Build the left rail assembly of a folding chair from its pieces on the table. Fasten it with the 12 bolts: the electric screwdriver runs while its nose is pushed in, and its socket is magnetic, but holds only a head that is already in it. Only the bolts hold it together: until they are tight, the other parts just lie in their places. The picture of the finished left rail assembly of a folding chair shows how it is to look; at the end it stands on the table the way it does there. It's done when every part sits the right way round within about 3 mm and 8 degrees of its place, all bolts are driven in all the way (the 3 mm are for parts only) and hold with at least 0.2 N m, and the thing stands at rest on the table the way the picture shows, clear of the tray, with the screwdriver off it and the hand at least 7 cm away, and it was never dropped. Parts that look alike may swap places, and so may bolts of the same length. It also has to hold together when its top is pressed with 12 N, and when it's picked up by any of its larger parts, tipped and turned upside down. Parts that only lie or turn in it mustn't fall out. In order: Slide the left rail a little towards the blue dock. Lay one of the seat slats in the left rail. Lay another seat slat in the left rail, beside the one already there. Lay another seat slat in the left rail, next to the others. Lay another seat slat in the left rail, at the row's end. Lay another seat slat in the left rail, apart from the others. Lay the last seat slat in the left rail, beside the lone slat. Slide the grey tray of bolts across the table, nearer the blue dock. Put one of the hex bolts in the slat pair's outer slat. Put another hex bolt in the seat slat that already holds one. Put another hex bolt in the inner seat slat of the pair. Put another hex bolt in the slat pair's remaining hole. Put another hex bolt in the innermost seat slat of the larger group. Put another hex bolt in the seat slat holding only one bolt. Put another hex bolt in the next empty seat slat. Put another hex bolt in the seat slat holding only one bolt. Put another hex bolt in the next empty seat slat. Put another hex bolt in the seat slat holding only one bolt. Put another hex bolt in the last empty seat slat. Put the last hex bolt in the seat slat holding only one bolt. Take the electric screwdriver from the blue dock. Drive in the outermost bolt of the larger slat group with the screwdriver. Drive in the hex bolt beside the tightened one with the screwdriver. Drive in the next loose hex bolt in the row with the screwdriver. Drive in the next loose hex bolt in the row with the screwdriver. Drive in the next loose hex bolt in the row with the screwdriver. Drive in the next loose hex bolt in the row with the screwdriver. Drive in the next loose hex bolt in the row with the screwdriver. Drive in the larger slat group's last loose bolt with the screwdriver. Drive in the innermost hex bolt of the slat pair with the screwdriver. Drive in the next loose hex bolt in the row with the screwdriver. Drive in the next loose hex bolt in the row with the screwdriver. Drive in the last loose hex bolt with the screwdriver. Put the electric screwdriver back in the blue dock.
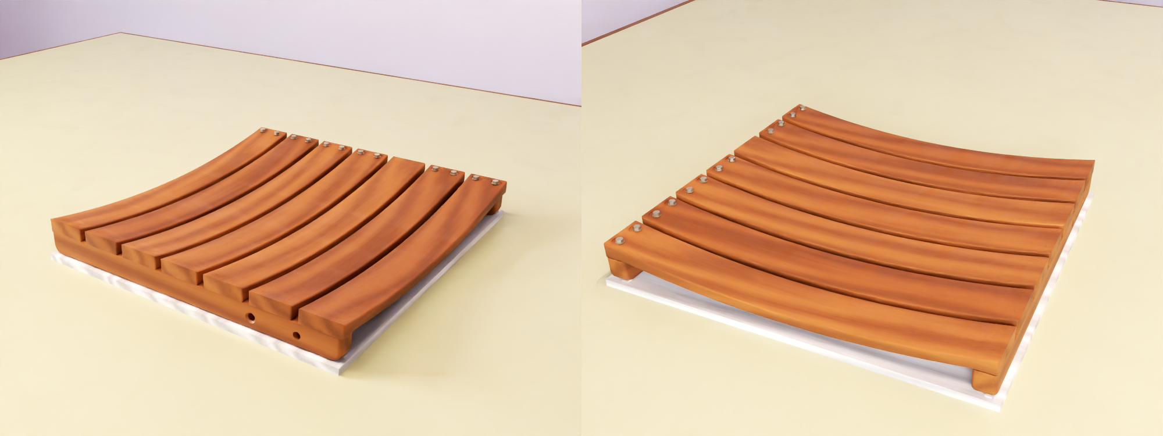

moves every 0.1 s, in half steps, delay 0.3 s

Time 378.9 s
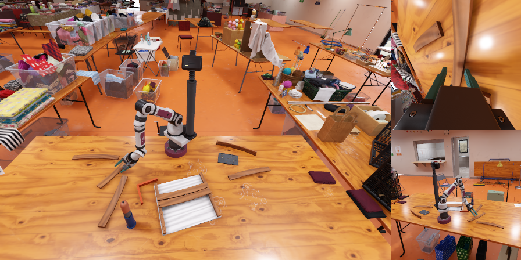C538 R385735442431572508567567467044

R508478502482494482500
R505486510477494474500
R504494516474496469500
R504500520473504465500
R506502523476512461500
